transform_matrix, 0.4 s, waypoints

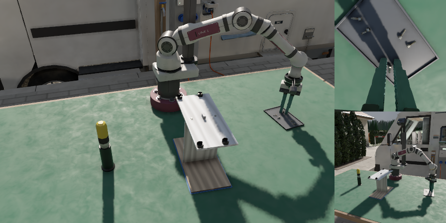R 227 464 15, 0 0 -100, -64 -77 0, 11. Camera 1079 -308 745, -78 22 -58, 27 96 0
matrix: 0.768 -0.640 0.000 0.227 -0.640 -0.768 -0.004 0.464 0.003 0.003 -1.000 0.015; gripper: 0.011

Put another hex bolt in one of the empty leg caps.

matrix: 0.768 -0.640 0.000 0.227 -0.640 -0.768 -0.005 0.464 0.003 0.003 -1.000 0.015; gripper: 0.000
